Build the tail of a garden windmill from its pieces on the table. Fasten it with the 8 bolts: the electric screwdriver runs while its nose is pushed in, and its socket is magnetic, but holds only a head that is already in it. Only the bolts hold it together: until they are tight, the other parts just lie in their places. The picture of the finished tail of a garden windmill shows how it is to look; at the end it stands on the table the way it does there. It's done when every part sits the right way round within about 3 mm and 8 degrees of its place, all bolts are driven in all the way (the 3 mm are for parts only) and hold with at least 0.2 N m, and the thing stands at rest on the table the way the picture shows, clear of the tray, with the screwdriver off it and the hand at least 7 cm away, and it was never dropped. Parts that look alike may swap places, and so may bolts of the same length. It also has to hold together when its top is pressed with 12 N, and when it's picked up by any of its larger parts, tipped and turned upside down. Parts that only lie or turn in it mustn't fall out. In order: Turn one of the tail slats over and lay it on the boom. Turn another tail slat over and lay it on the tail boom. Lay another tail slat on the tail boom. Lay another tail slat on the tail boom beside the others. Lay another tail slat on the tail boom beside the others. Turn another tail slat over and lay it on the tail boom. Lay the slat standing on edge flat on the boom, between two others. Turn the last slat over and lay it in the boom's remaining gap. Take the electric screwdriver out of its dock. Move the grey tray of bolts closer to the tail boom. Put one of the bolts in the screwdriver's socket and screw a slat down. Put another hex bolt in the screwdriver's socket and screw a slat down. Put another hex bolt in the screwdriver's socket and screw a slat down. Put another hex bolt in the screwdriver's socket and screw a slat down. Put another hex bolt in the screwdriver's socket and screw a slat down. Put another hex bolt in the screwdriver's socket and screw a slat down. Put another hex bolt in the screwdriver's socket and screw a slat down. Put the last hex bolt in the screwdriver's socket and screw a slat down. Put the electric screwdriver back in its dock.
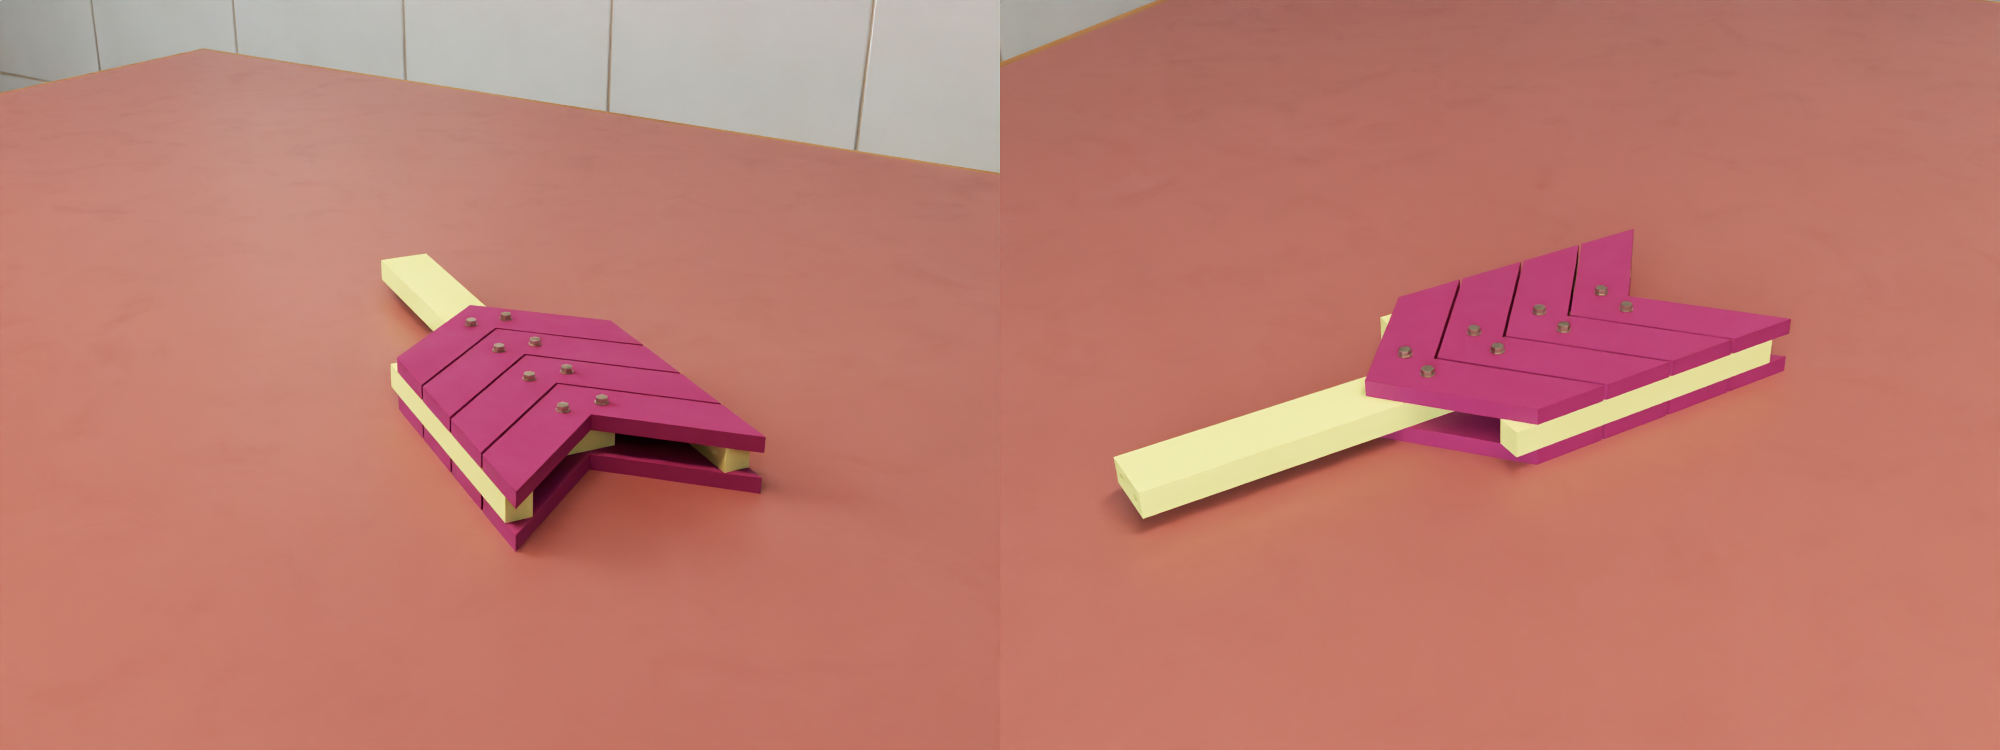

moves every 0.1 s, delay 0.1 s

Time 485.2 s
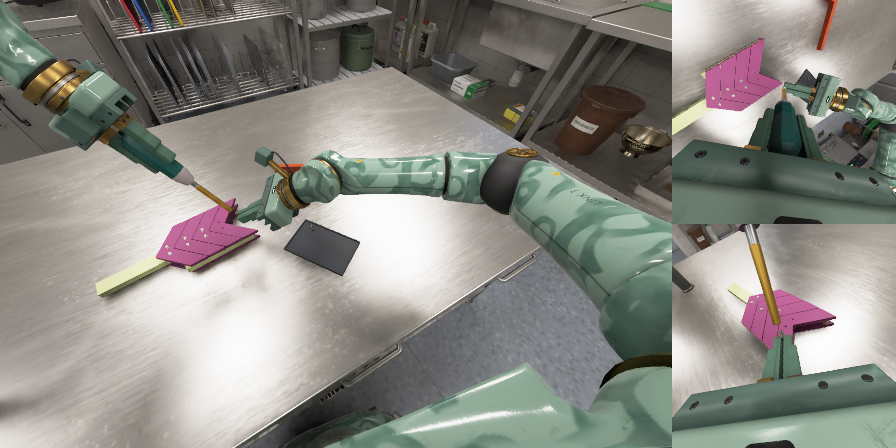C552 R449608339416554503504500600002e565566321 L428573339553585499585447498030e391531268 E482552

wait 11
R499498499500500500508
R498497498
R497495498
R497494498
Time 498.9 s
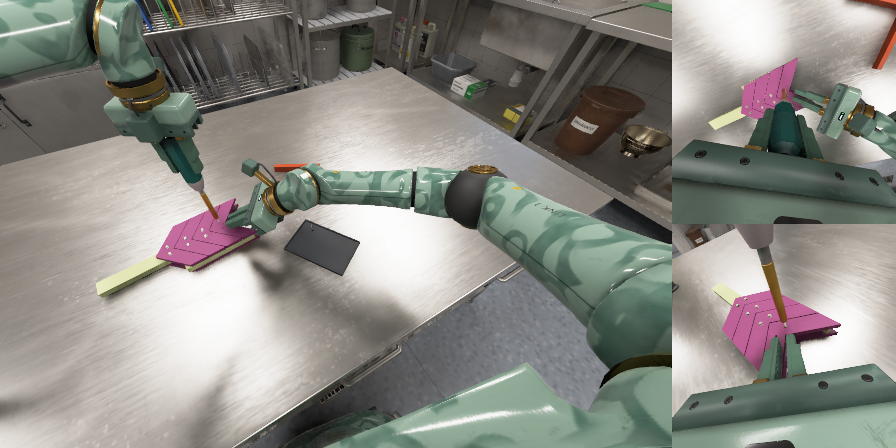C552 R440617343415552503504500600009e554572319 L432580345500600500600500497030e406523277 E482552

hold
L500502500
hold
hold
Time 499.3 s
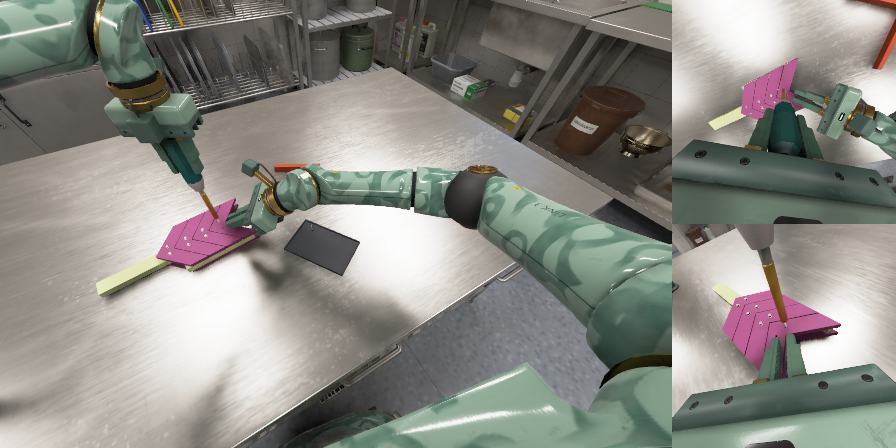C552 R440617343415552504504499600009e554572319 L432581345500600500600500497030e406523277 E482552

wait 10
L500500499
L500498499
hold
L501498499
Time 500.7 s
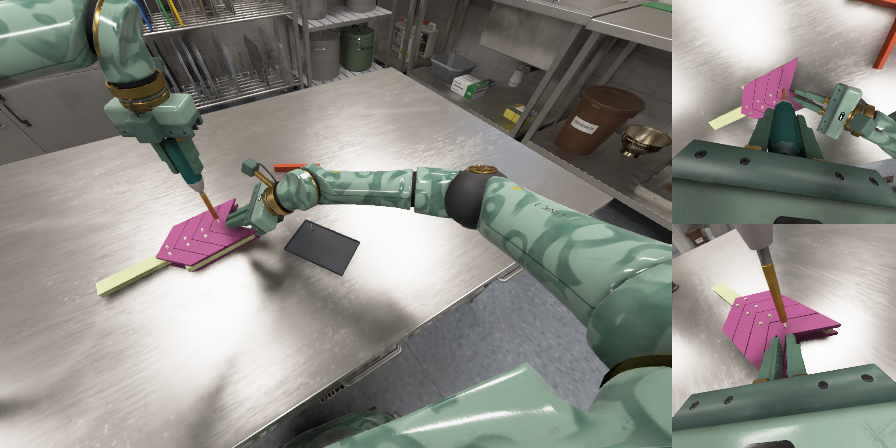C552 R440617343415552503504500600009e554572319 L432580345500600500600500497030e405523277 E482552

L501499499
L500500499
L500501499
L500501499
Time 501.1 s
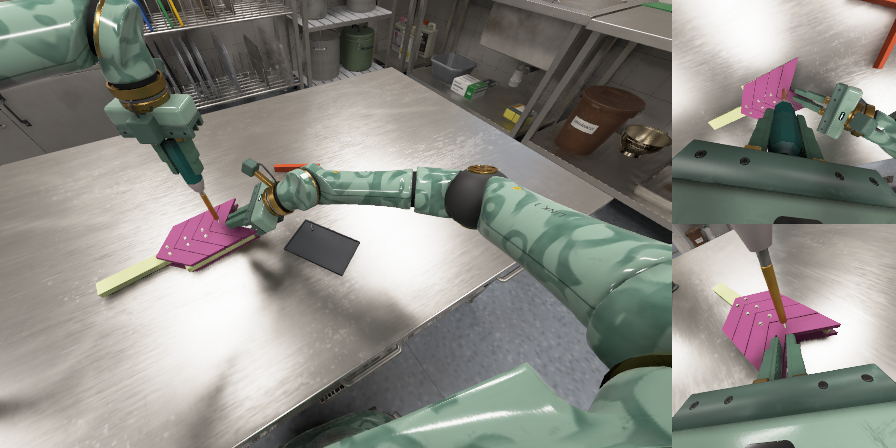C552 R440617343415552503504500600009e554572319 L432581344500600500600500497030e405523277 E482552

hold
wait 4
L500500499
L500503499
L500504500
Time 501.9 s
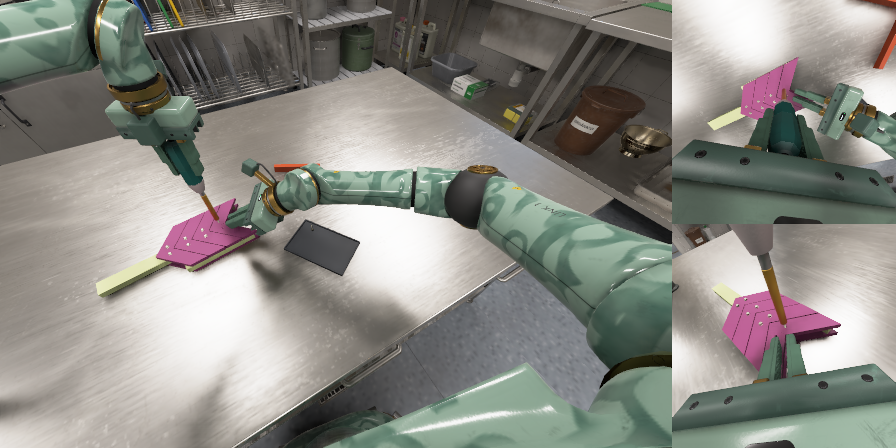C552 R440617343415552503504500600009e554572319 L432581344500600501600500497030e405523277 E482552

L500504500
L501504499
L501506499
hold
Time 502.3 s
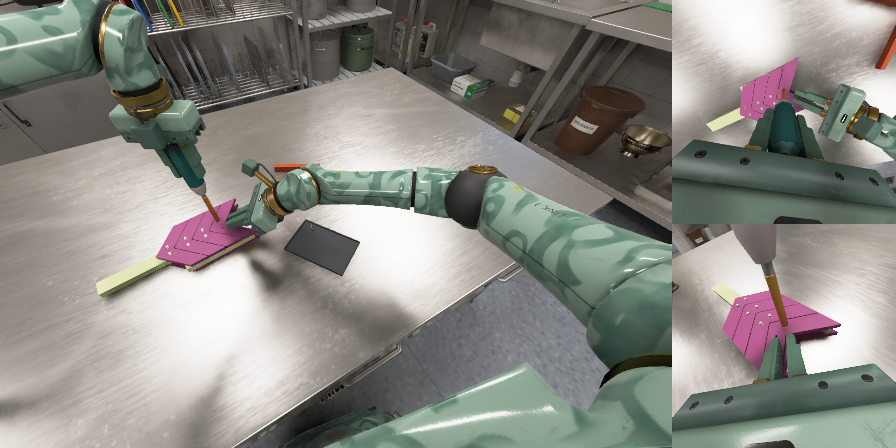C552 R440617343415552504504499600009e553572319 L432583345500600501600500497030e405524277 E482552

hold
hold
hold
L500504499
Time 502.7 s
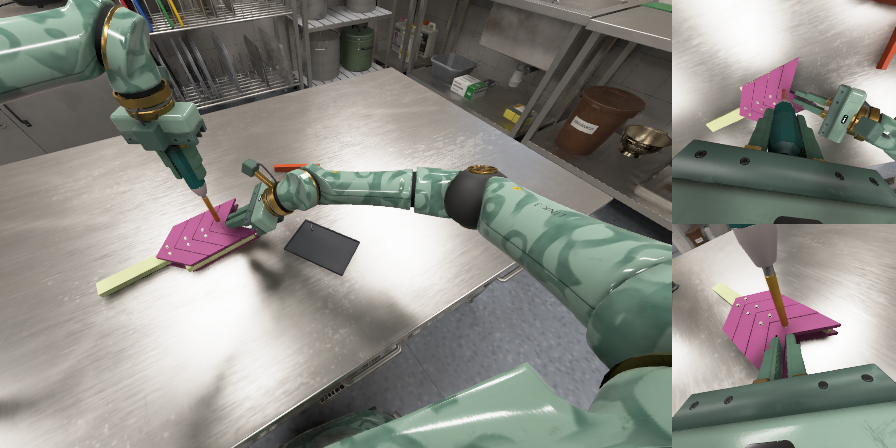C551 R440617343415552504504499600009e553572319 L432584345500600501600500497030e405525277 E482552

hold
hold
L500504500
hold
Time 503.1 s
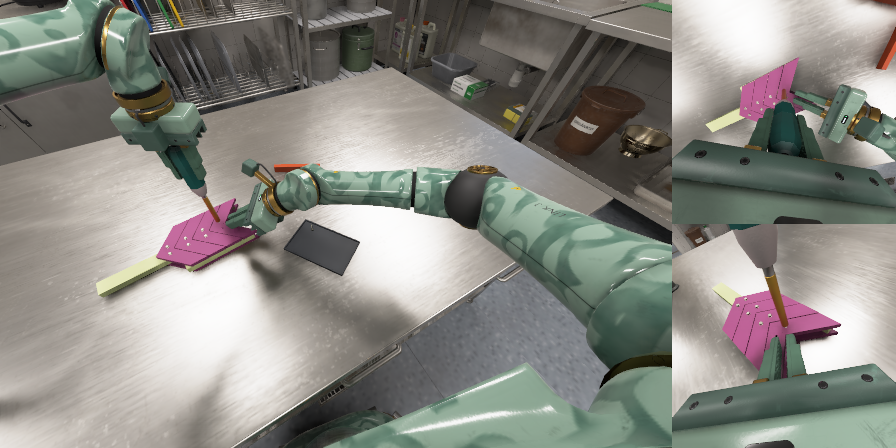C551 R440617343415552504504499600009e553572319 L432584344500600501600500497030e405525277 E482552

hold
L500504499
hold
hold
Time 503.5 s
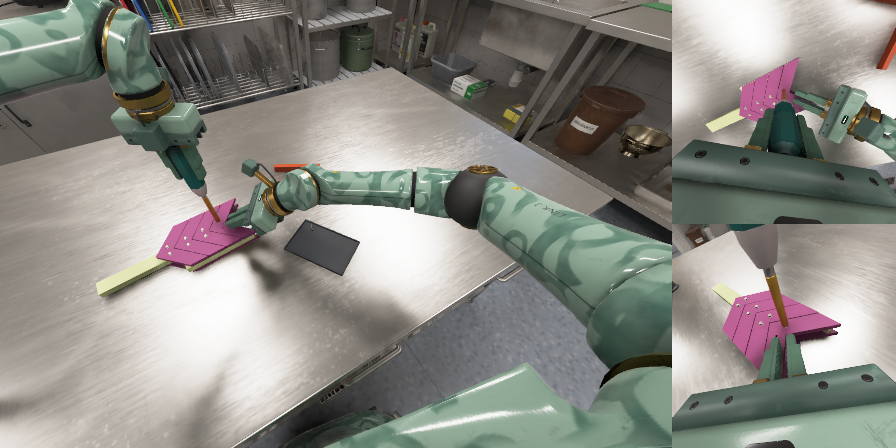C551 R440617343415552504504499600009e553572319 L432584345500600501600500497030e405525277 E482552

L500505500
hold
hold
hold
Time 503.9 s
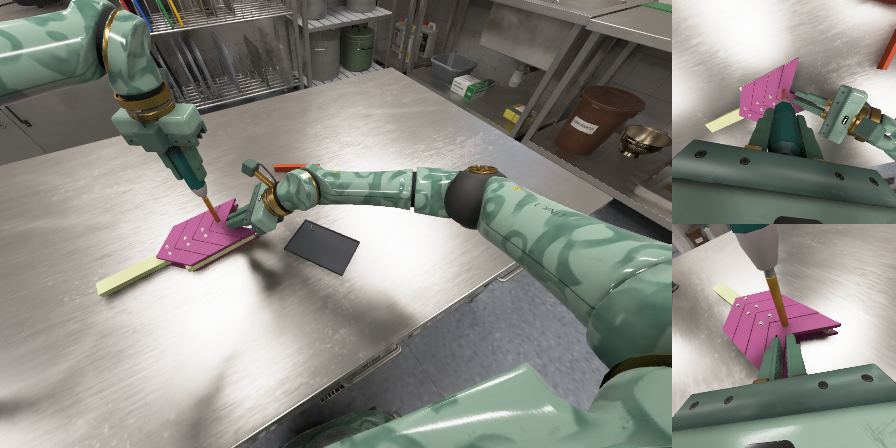C551 R440617343415552504504499600009e553572319 L432584345500600501600500497030e405525277 E482552

hold
hold
hold
L500504499
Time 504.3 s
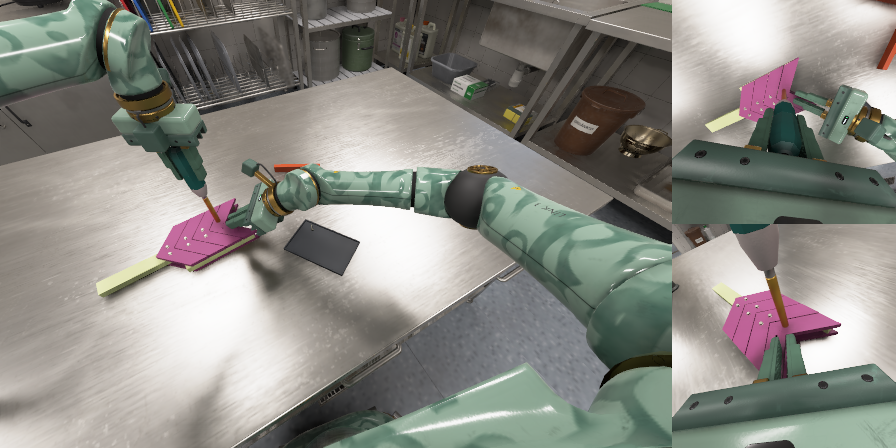C551 R440617343415552504504499600009e553572319 L432584345500600501600500497030e405525277 E482552

hold
hold
L500505500
hold
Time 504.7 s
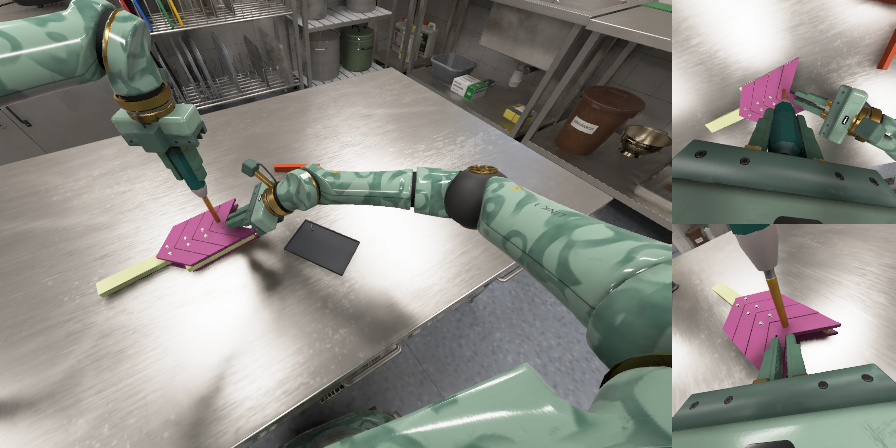C551 R440617343415552504504499600009e553572319 L432584345500600501600500497030e405525277 E482552

hold
hold
hold
hold
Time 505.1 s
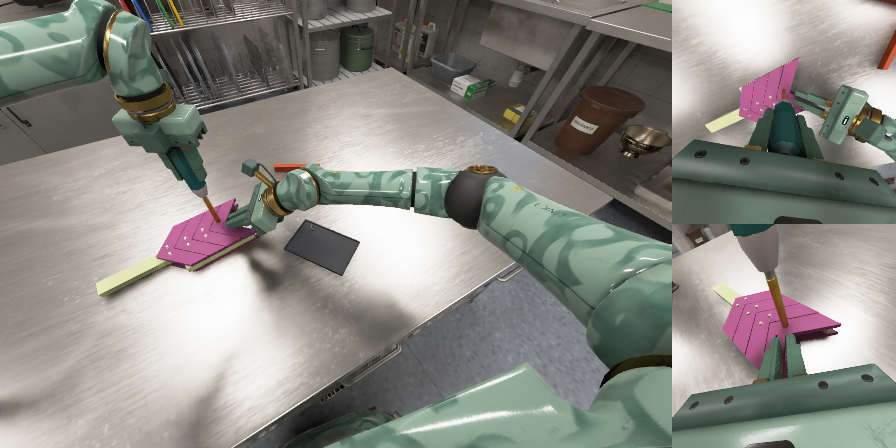C551 R440617343415552504504499600009e553572319 L432585345500600501600500497030e405525277 E482552

hold
hold
L500505499
hold
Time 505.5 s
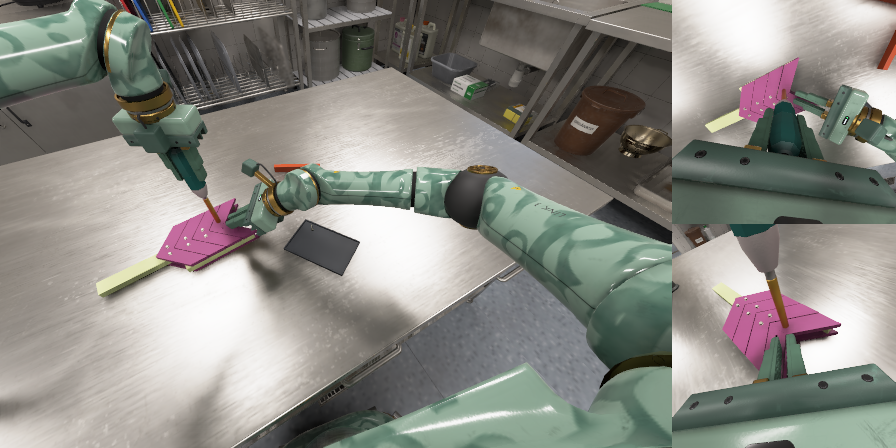C551 R440617343415552504504499600009e553572319 L432585345500600501600500497030e405525277 E482552

hold
hold
hold
hold
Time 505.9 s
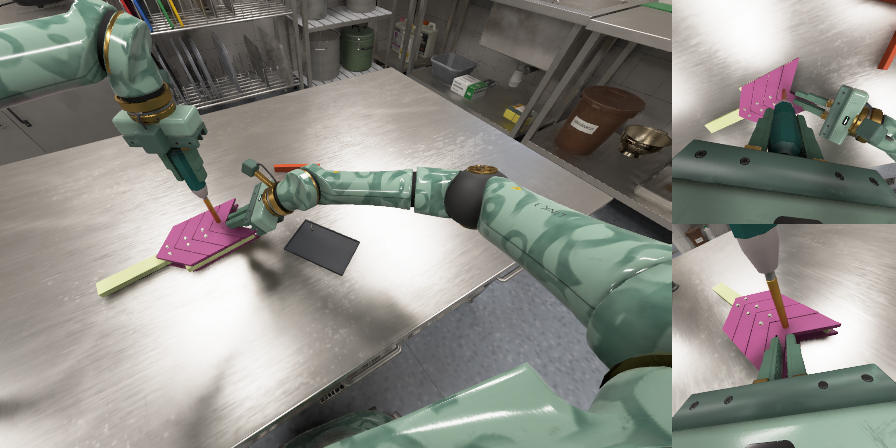C551 R440617343415552504504499600009e553572319 L432585345500600501600500497030e405525277 E482552

hold
L500505500
hold
hold
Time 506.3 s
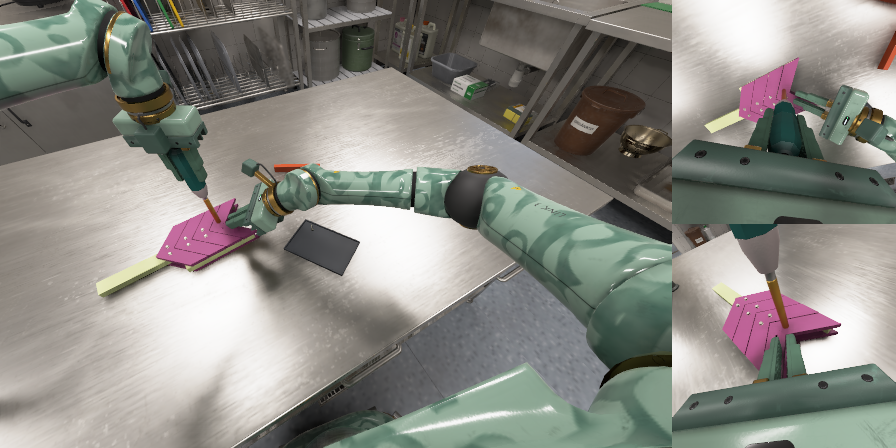C551 R440617343415552504504499600009e553572319 L432585345500600501600500497030e405525277 E482552

hold
hold
hold
L500505499
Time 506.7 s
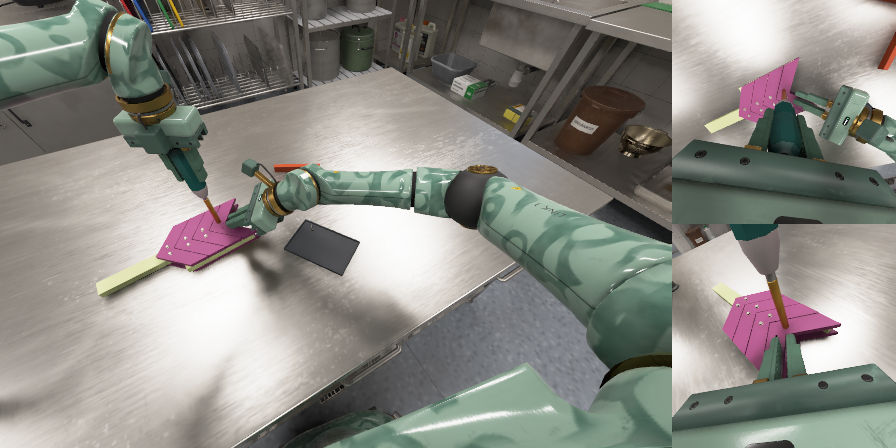C551 R440617343415552504504499600009e553572319 L432585345500600501600500497030e405525278 E482552

hold
hold
hold
hold
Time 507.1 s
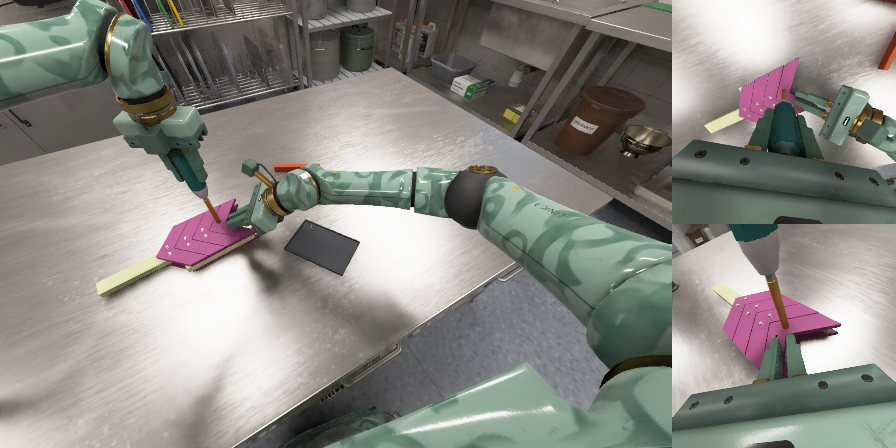C551 R440617343415552504504499600009e553572319 L432585345500600501600500497030e405526277 E482552

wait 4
Le502496500
hold
hold
hold
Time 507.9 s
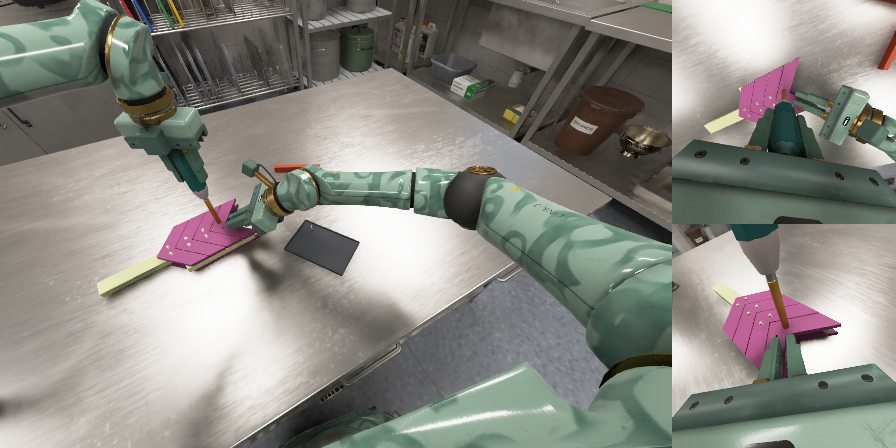C551 R440618344415553504504499600009e553572319 L432586345500600501600500497030e405524278 E482552

hold
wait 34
L500504500
L500502500
L500500499
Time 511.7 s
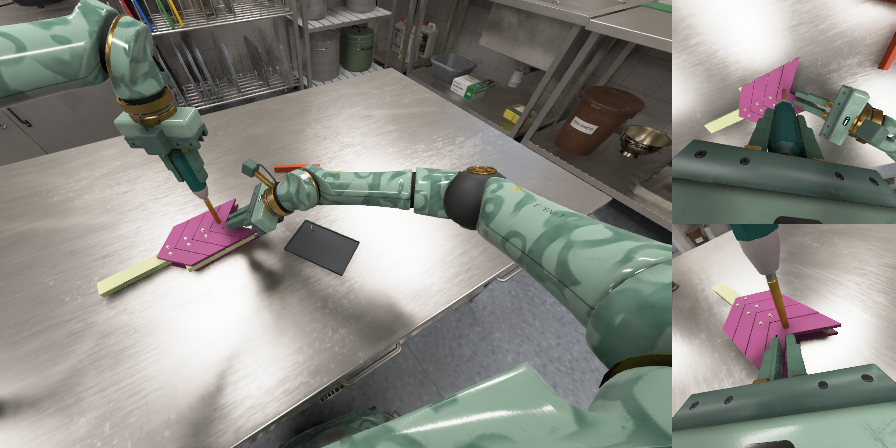C551 R440618344415553503504499600009e553572319 L432586345500600501600500497030e405524278 E482552

L500498499
L500494499
L500490500
R501500499 L500483499
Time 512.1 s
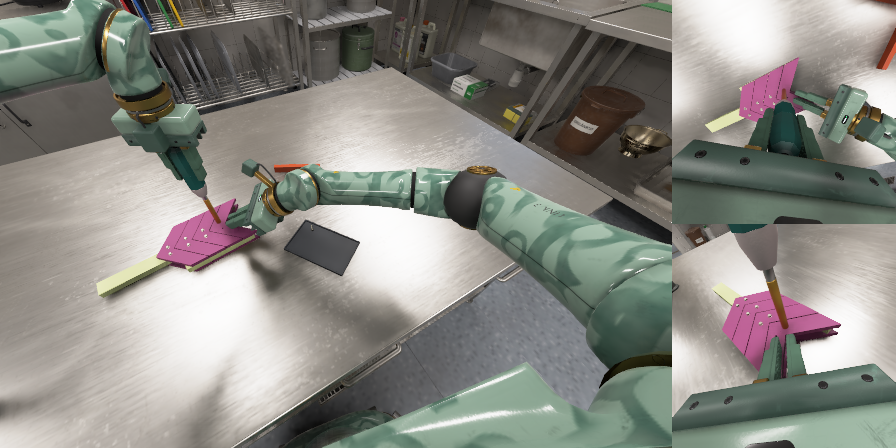C552 R440617343415552503504500600009e553572318 L432584344500600501600500497030e405524277 E482552

R503498499 L501481498500500499500
R507493500 L500482498500500495500
R513487499 L499485497500500491500
R520484499501499499500 L498489495500500487500
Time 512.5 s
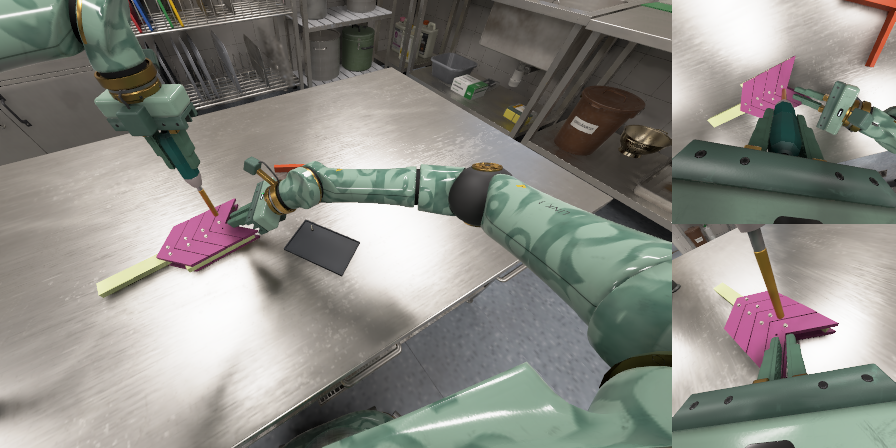C552 R442616343415553504504500600009e555571319 L432577344506600500600494497030e405520276 E482552

R527481499502498498500 L497493494499500484500
R530482500506495495500 L496496494499500483500
R531487501512490490500 L496497494499500482500
R528493502518484485500 L496497493500500482500
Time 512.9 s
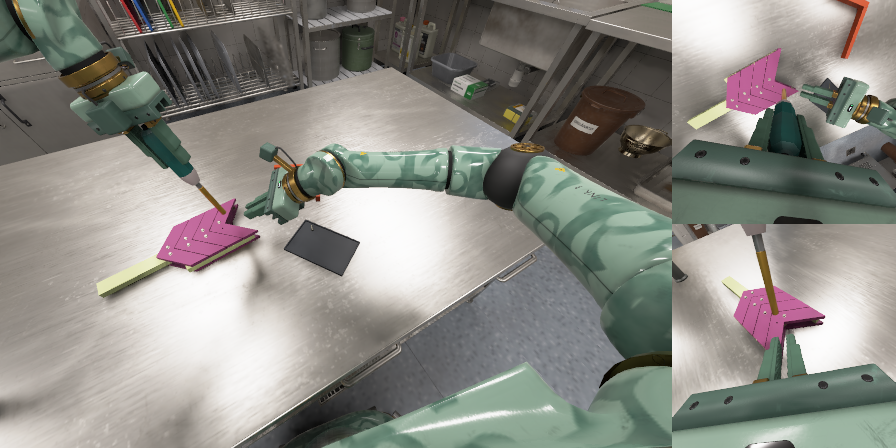C552 R454608344418558503498492600009e566565321 L431574342530595499595470497030e398523272 E482552

R524498503522478480500 L496497494500500484500
R521500503524473477500 L497498495500500487500
R520501503524470477500 L499498496500500491500
R520502503522467477500 L499498497500500495500
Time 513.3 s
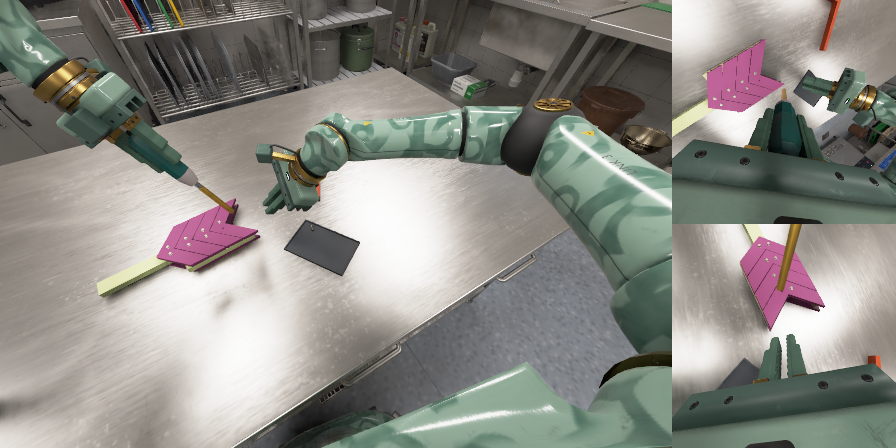C552 R464608345438579501459466585009e567551325 L429574340550586499586450497030e392529269 E482552

R519502502519465477500
R518503502516464478500
R517504502514462480500
R515506502511461481500
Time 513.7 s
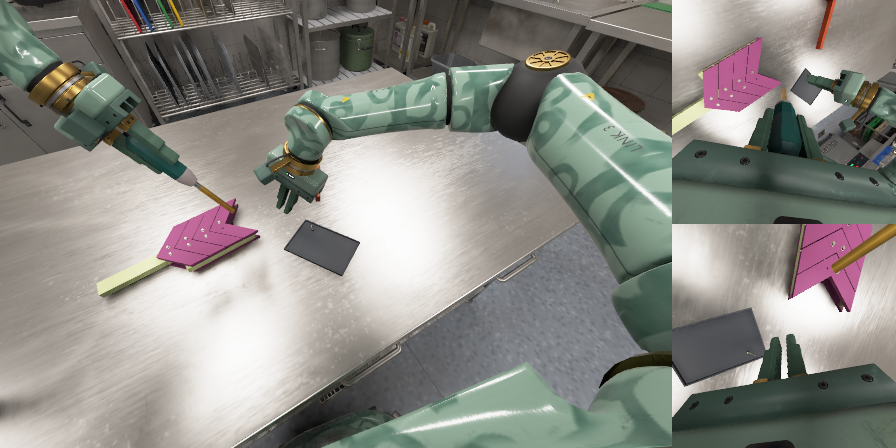C552 R472609346467594500413469540009e559539326 L429573339553585499585447497030e391530268 E482552

R512508502508462482500
R511509501506464484500
R512511502504469487500
R513513503502476490500
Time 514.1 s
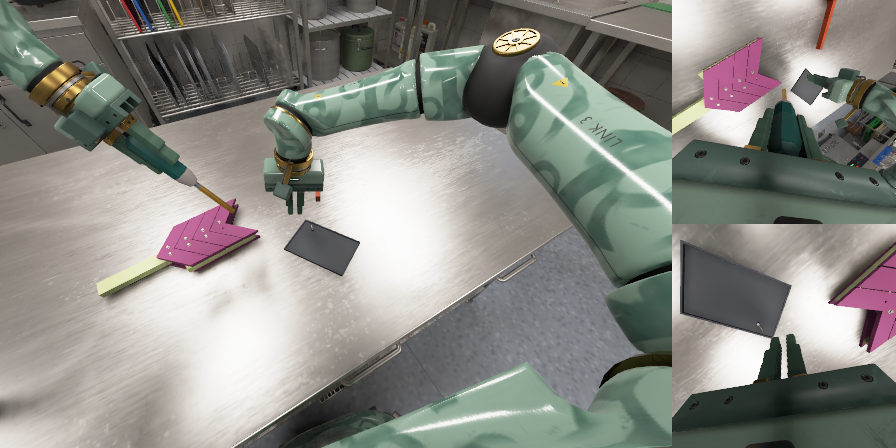C552 R478613347491600500402491483009e548534325 L429573339553585499585447497030e392530268 E482552

R514513503501486494500
R513512502500494497500
R509509501500498499500
R505505501
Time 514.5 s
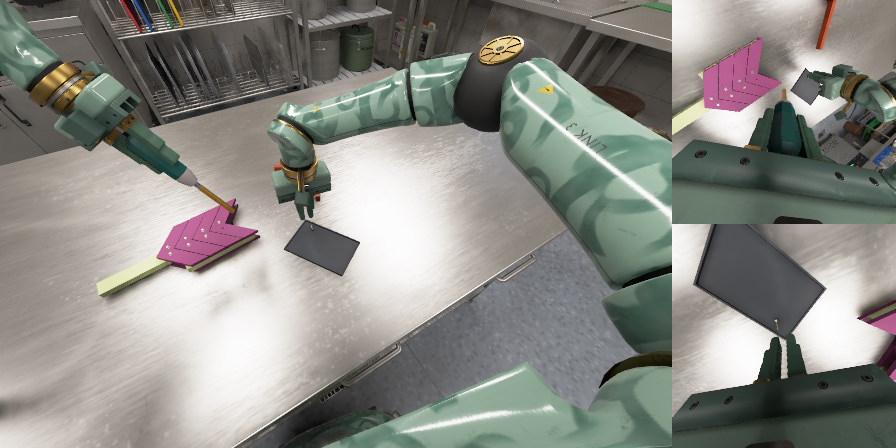C552 R483619349499600499406499465009e546535325 L429573339553585499585447497030e391530268 E482552

hold
hold
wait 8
R501501497500501500500
R503503494500502500500
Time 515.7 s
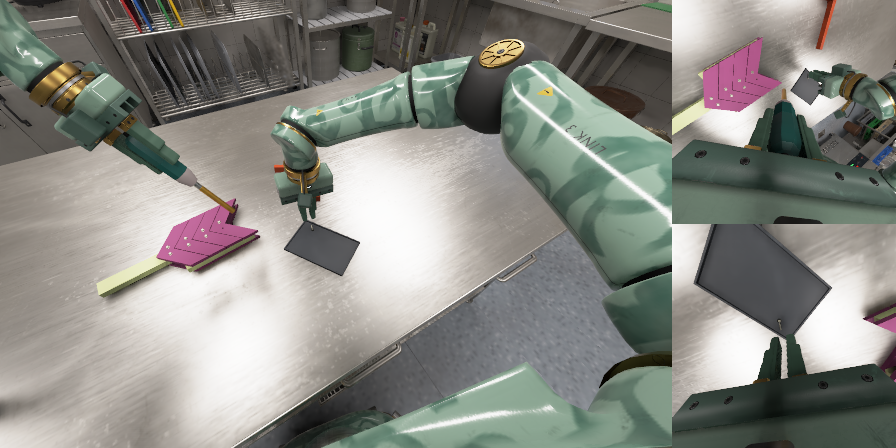C552 R484620349499600500406499465009e546536325 L429573339553585499585447497030e391530268 E482552

R504504491500503500500
R505505489500505500500
R505507488500505500500
R505507489500504500500
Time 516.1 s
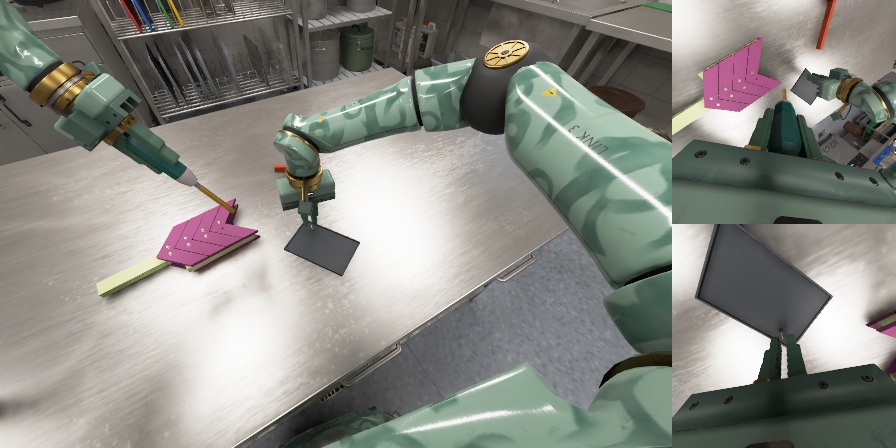C552 R485622345499600500405499470009e548536326 L429573339553585499585447497030e391530268 E482552

R503507493500503500500
R502506497500501500503
R501504498500500500503
R500502499500500500495
